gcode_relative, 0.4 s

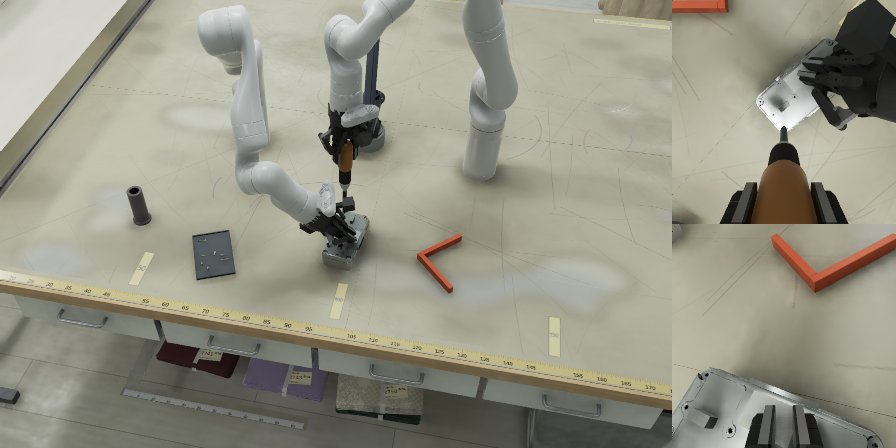R 441 29 71, -30 57 -76, 95 26 -19, 12. L 341 3 242, 1 -1 -100, 67 -74 1, 36. Camera 1592 259 1328, -68 -15 -72, -21 98 -1

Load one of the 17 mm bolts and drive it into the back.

T1 G91 G1 X0.0 Y0.0 Z-0.6 A0.1 B-0.1 C-0.1 S12.0
T2 G91 G1 X0.4 Y0.1 Z-1.7 A0.0 B0.0 C0.0 S0.5
